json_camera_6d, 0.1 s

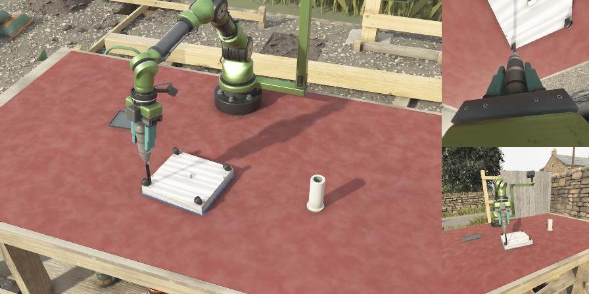R -210 -16 1595, -7 86 51, 74 39 -54, 39. Camera 1116, -2 -80 -60
{"arm": {"position": [-0.210, -0.016, 1.595], "rotation": [0.666, -0.339, 0.664, 0.742, 0.390, -0.545], "gripper": 0.039}}

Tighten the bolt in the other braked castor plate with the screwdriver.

{"arm": {"position": [-0.210, -0.013, 1.597], "rotation": [0.666, -0.340, 0.664, 0.742, 0.390, -0.545], "gripper": 0.029}}
